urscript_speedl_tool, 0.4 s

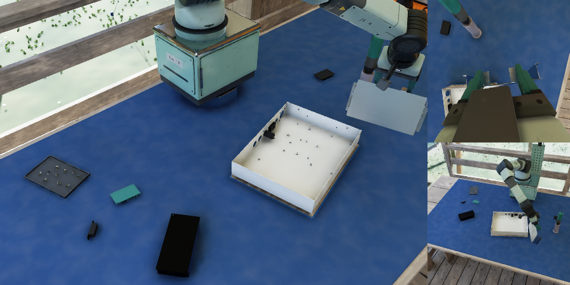R 474 633 921, 24 88 42, 87 0 -49, 71. Camera 830, 0 68 74, 100 0 0

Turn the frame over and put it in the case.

speedl(in_tool([-0.116, -0.060, -0.069, -0.02, -0.68, 0.06]), a=5)
rq_move(89)
